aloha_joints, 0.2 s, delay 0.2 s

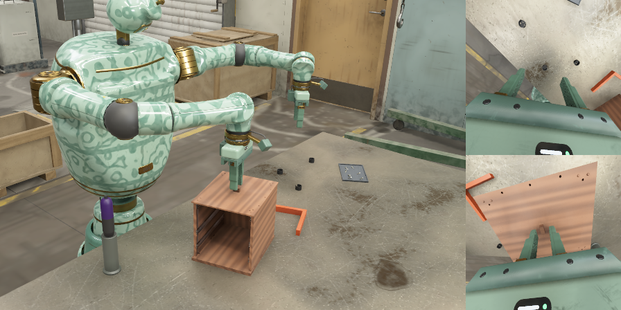R joints 100 7 -92 77 -122 107 18, 514 8 211, 0 0 -100, 30 -96 0, 24. L joints 118 97 -109 101 -128 112 8, 358 562 209, 0 -1 -100, 64 -76 0, 72. Torso joints 305. Base. Camera 1247 -921 809, -57 71 -40, 77 64 3
[2.066, 1.689, -1.900, 1.755, -2.239, 1.948, 0.140, 0.65, 1.737, 0.124, -1.614, 1.339, -2.135, 1.863, 0.319, 0.22, 0.305, 0.000, 0.000, 0.000]

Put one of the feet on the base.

[1.949, 1.633, -2.058, 1.483, -2.022, 1.561, 0.107, 0.43, 1.782, 0.326, -1.600, 1.601, -2.117, 1.899, 0.362, 0.22, 0.305, 0.000, 0.000, 0.000]
